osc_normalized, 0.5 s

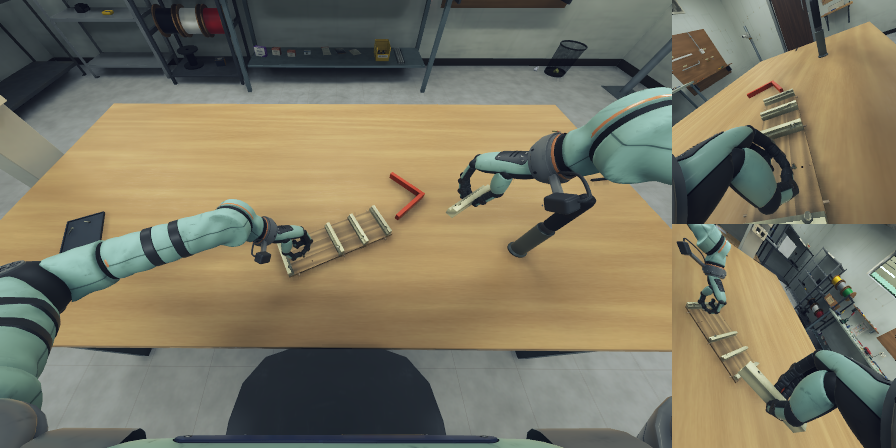R 421 -246 252, 0 0 -100, 82 58 0, 8, tips 13 27 104, 18 49 104, 3 48 105. L 408 86 40, -27 -21 -94, -71 70 5, 0, tips 15 -33 90, 16 -43 91, 5 -37 55. Base. Head 0 48. Camera 145 -1 578, 55 0 -83, 0 -100 0

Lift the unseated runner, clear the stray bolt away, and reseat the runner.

[0.000, 0.000, 0.000, 0.000, 0.000, 0.000, 1.00, 0.000, 0.000, 0.000, 0.000, 0.000, 0.000, 0.000, 0.000, 0.000, -0.186, -0.045, 0.020, -0.001, 0.003, 0.497, 1.00, 0.000, 0.000, 0.000, 0.000, 0.000, 0.000, 0.000, 0.000, 0.000, 0.000, 0.000, 0.000, 0.000, 0.000]
